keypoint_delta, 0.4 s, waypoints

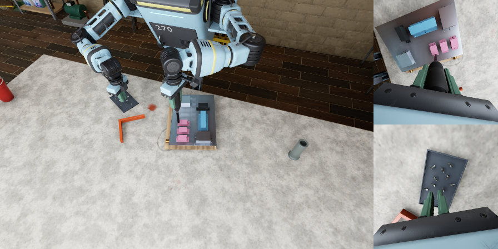R -364 817 778, -1 100 0, 37 0 93, 10. L -66 667 607, 1 100 0, -55 0 -84, 37. Base. Camera 857, -3 81 59, 100 3 0

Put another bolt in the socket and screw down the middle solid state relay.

R500500500 L499502501505500509494500492 B500500500
